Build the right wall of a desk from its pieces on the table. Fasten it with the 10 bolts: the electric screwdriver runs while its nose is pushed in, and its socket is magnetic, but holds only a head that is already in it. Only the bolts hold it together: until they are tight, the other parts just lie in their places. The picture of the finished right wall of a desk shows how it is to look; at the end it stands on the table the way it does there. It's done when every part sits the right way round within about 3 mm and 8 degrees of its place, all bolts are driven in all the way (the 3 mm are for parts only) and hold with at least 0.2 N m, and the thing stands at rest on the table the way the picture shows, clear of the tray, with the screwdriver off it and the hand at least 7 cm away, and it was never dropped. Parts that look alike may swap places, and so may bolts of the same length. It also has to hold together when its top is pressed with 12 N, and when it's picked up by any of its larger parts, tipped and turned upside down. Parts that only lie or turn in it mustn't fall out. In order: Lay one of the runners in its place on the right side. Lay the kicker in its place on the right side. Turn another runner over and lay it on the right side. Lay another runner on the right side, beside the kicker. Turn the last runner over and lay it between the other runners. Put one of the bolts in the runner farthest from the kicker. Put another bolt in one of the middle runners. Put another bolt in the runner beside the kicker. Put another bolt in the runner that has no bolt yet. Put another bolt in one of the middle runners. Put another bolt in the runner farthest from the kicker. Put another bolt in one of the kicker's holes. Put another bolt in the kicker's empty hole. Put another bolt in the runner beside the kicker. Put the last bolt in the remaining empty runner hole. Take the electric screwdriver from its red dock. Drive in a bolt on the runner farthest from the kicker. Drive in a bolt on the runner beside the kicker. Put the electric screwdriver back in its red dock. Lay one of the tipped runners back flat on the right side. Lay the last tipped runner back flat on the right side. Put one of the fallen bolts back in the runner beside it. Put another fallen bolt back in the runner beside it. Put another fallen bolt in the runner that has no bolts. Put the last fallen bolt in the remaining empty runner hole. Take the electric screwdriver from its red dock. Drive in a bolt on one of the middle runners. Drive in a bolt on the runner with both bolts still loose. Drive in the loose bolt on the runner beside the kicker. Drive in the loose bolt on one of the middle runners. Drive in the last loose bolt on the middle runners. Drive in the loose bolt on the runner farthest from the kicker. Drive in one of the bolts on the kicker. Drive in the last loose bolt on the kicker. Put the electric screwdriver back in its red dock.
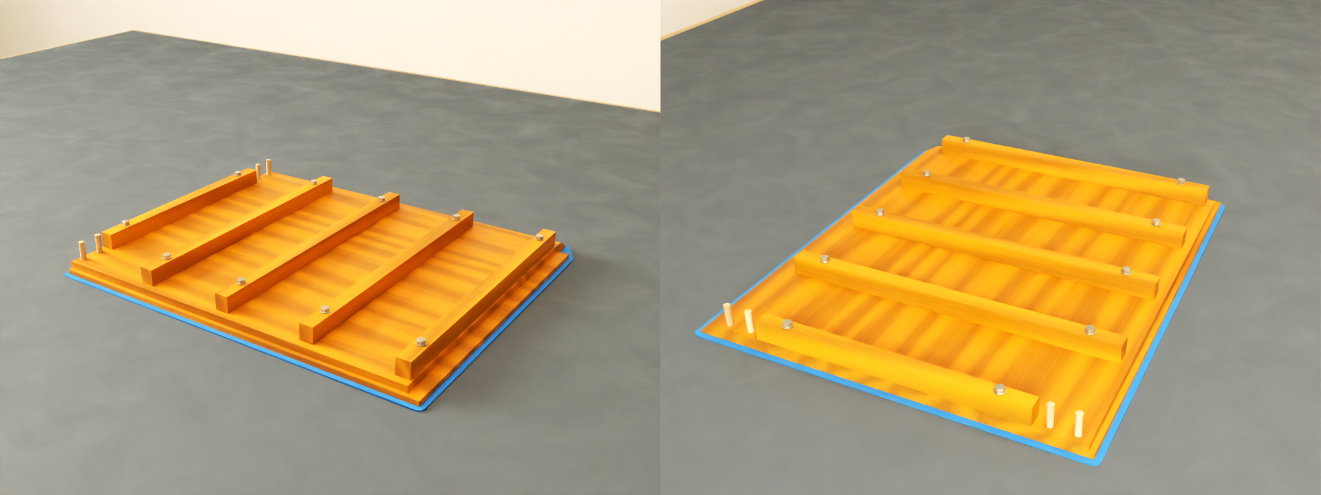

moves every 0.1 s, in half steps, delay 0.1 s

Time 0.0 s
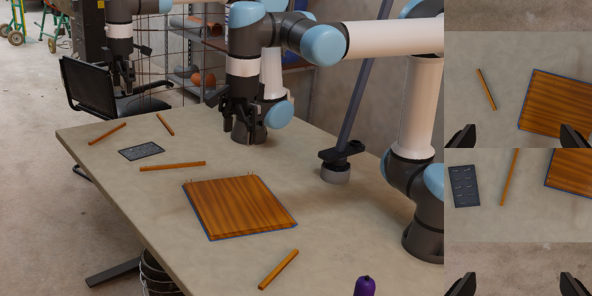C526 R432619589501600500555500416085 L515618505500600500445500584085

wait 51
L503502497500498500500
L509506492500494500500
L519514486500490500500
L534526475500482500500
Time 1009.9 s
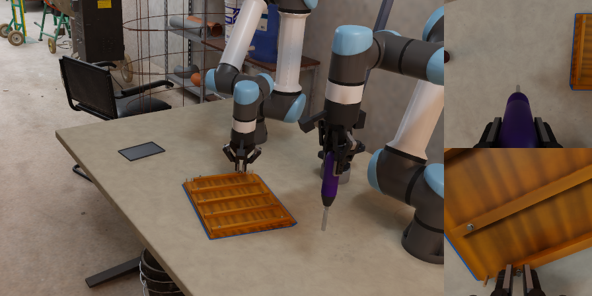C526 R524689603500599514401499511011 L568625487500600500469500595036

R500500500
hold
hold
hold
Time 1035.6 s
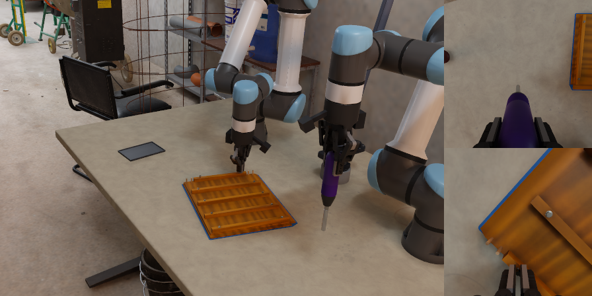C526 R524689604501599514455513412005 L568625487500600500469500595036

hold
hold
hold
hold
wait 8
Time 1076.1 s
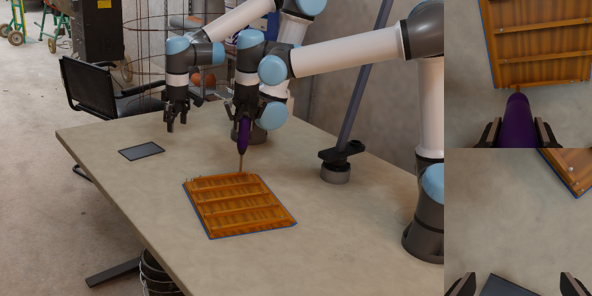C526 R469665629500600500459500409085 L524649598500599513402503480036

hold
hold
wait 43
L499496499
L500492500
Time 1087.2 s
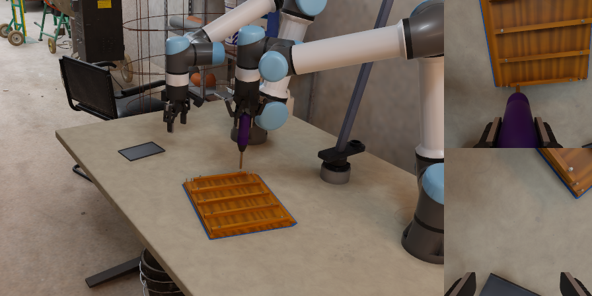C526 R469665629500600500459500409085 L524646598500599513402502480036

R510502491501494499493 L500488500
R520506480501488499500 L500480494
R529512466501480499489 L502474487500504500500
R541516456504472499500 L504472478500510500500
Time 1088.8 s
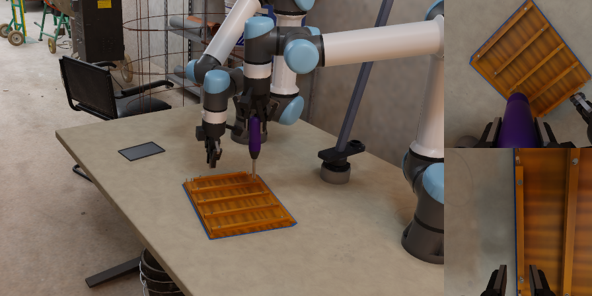C526 R500681596497599511530511405025 L530635562504600507410501544036

R499524501499498499503 L511488437497534503500
R499512501 L509486438497534503500
R500506500499500501495 L509488438497536503500
R500500500 L511488437497534503500
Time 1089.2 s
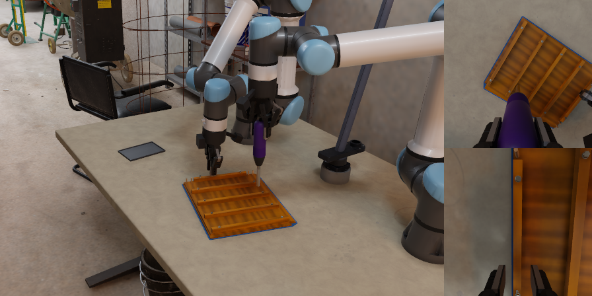C526 R500687596497599510531511406028 L533632548504600504426500567036

L511488437497534503500
L511488437497536503500
L514486437499536501500
L512484441499532501500
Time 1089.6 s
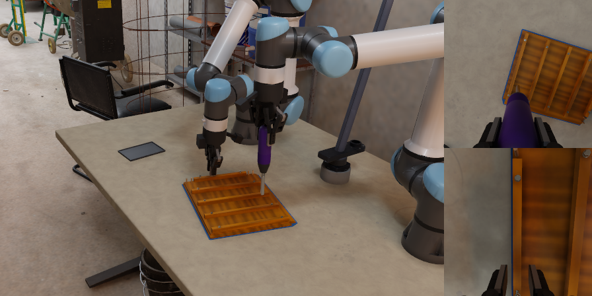C526 R500687596497599510531511405024 L535631534502600501446500584036

L510488448499528501500
L507492462499522501500
L504494475499514501500
L502496485499508501500
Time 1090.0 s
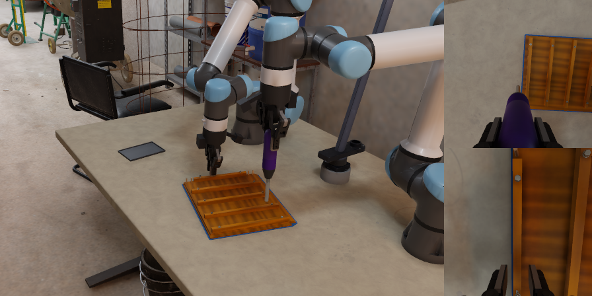C526 R500687596497599510531510405024 L537628523500600501466499594036

hold
hold
hold
hold
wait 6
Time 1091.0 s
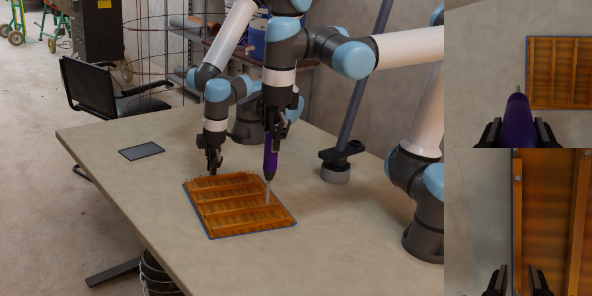C526 R500687596497599510531511405024 L537628521500600500469500595036

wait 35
R500502500
R499504501
R499510501
R500516503
R500518503
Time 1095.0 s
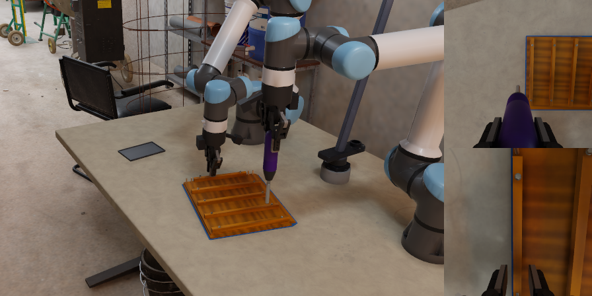C526 R500689596497599510531511405024 L537628521500600500469500595036

R498518504
R500516503
R500512500
R500504500
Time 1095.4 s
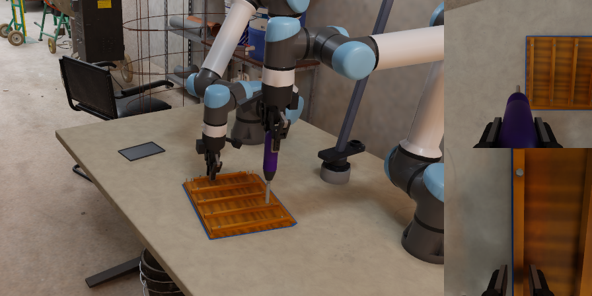C526 R500692596497599510531511405024 L537628521500600500469500595036

hold
hold
R500500500500500500476
hold
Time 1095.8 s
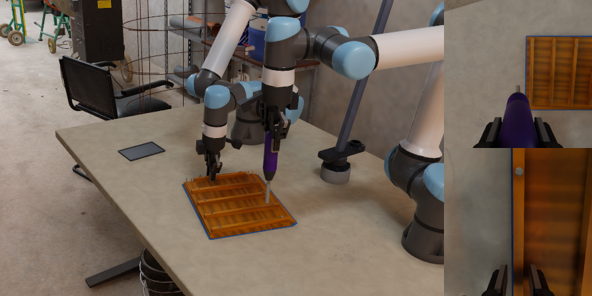C526 R500692596497599510531511405022 L537628521500600500469500595036

hold
hold
hold
hold
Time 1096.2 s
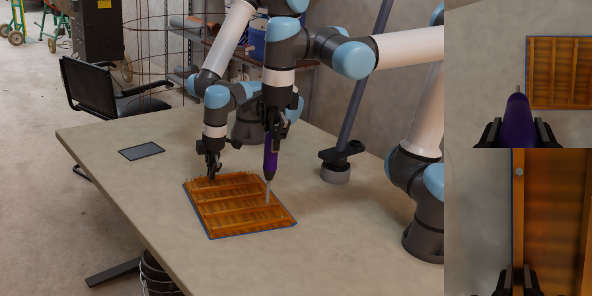C526 R500692596497599510531511405009 L537628521500600500469500595036

hold
hold
hold
hold
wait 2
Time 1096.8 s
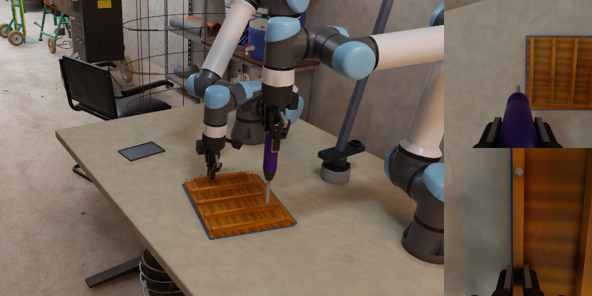C526 R500692596497599510531511405009 L537628521500600500469500595036

hold
hold
hold
hold
R500498500
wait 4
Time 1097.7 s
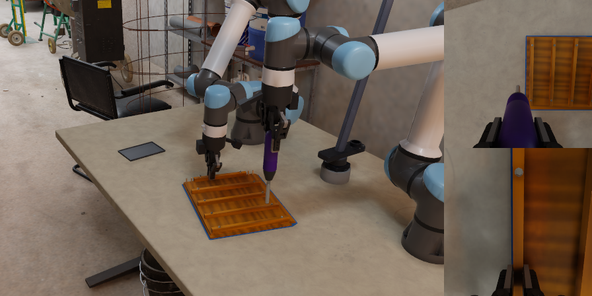C526 R500692596496599510531511405009 L537628521500600500469500595036

hold
hold
hold
hold
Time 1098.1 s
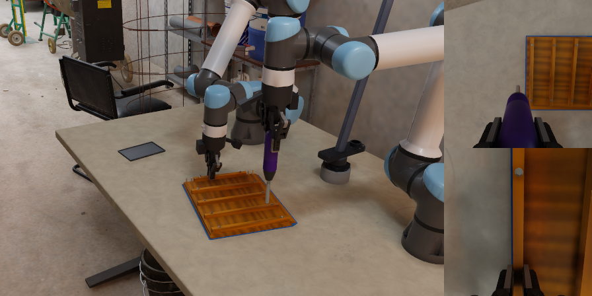C526 R500692596497599510531511405009 L537628521500600500469500595036

hold
hold
hold
R500498500
R500496500
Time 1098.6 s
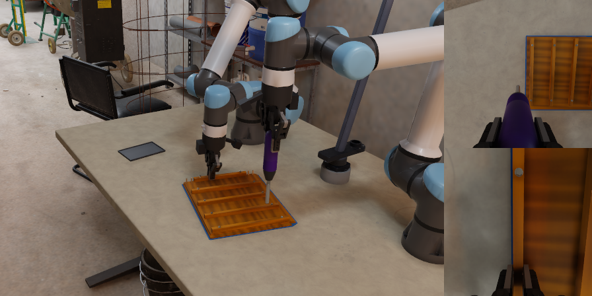C526 R500692596497599510531511405009 L537628521500600500469500595036

hold
hold
hold
hold
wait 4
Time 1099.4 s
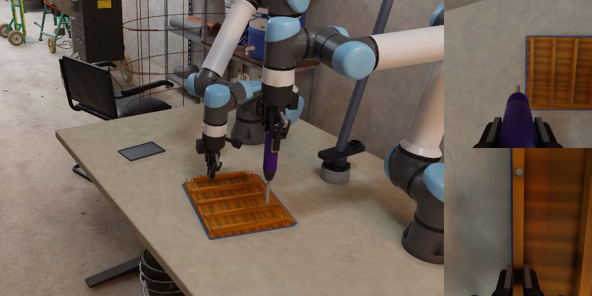C526 R500692596497599510531511405009 L537628521500600500469500595036

hold
hold
hold
hold
hold
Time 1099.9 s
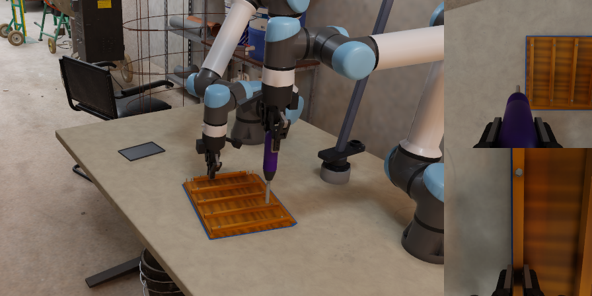C526 R500692596497599510531511405009 L537628521500600500469500595036

hold
hold
hold
hold
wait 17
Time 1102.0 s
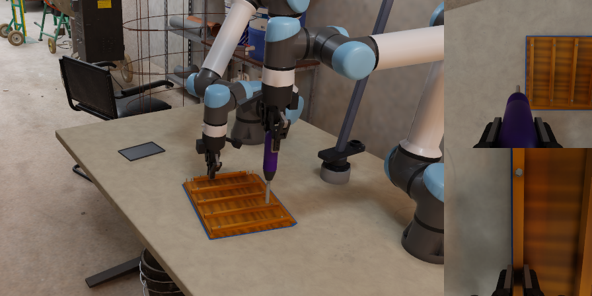C526 R500692596497599510531511405009 L537628521500600500469500595036

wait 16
R500498500
hold
hold
hold
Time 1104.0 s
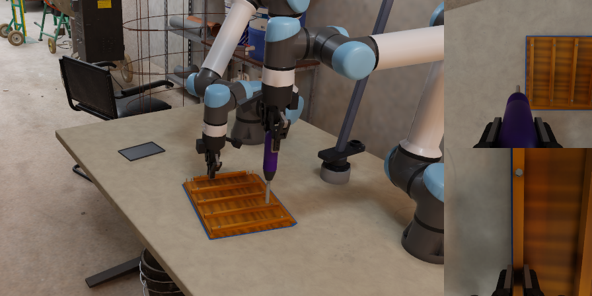C526 R500692596496599510531511405009 L537628521500600500469500595036

hold
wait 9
R500498500
R501496501500500503500
hold
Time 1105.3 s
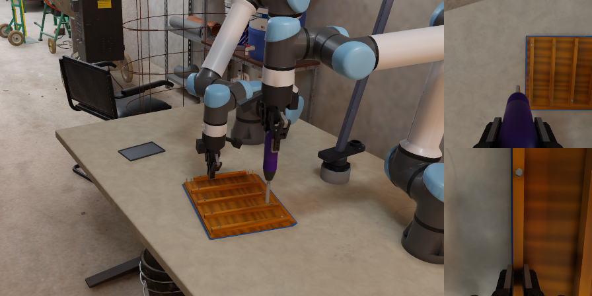C526 R500692596497599510531511405009 L537628521500600500469500595036

hold
hold
R500500500
hold
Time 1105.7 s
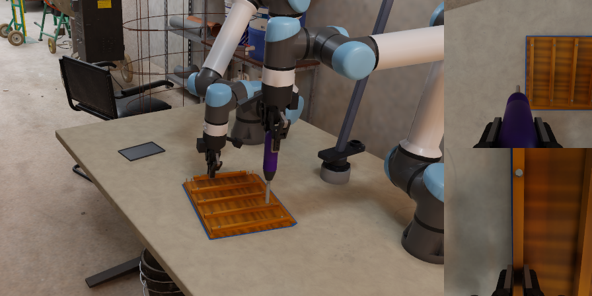C526 R500691596495599510530511405009 L537628521500600500469500595036

hold
hold
hold
hold
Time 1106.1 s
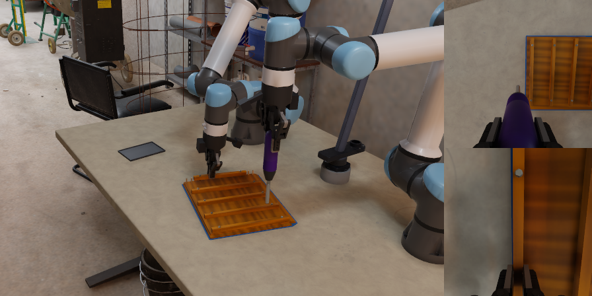C526 R500691596495599510530511405009 L537628521500600500469500595036

hold
R501498501499498501500
R501496501498498504500
R501496501
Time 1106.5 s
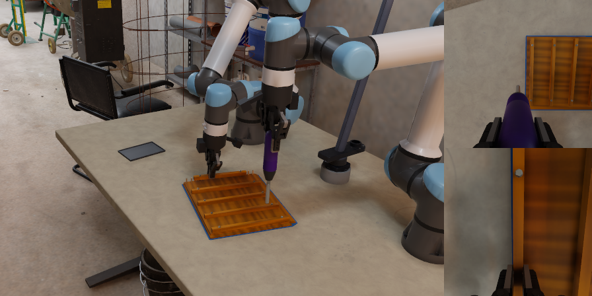C526 R500691596495599509530510405009 L537628521500600500469500595036

hold
hold
hold
hold
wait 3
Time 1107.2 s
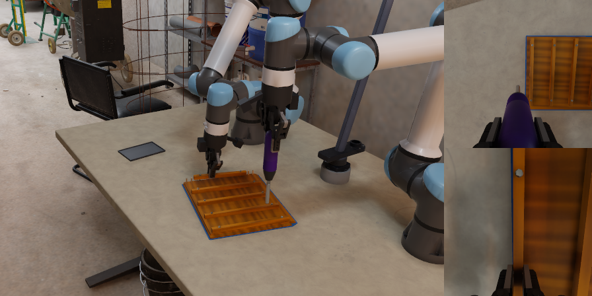C526 R500691596494599509530511405009 L537628521500600500469500595036

hold
hold
R501500501500500500500
hold
